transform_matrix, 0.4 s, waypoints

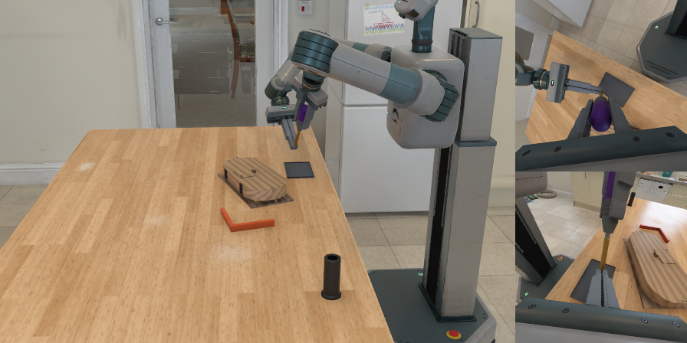R 446 -142 848, -20 76 -62, 97 26 0, 2. L 426 -70 958, 12 -48 -87, -57 68 -46, 34. Base. Camera 646 1947 1562, -3 -93 -36, -100 4 -1
right matrix: -0.160 0.967 -0.199 0.446 0.602 0.256 0.757 -0.142 0.783 0.001 -0.623 0.848; gripper: 0.002
left matrix: -0.813 -0.569 0.120 0.426 -0.549 0.684 -0.481 -0.070 0.192 -0.457 -0.869 0.958; gripper: 0.034
base: 0.000 0.000 0.000

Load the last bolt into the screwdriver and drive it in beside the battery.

right matrix: -0.160 0.966 -0.202 0.445 0.594 0.258 0.762 -0.140 0.789 0.002 -0.615 0.851; gripper: 0.003
left matrix: -0.814 -0.567 0.121 0.425 -0.547 0.681 -0.487 -0.068 0.194 -0.463 -0.865 0.962; gripper: 0.024
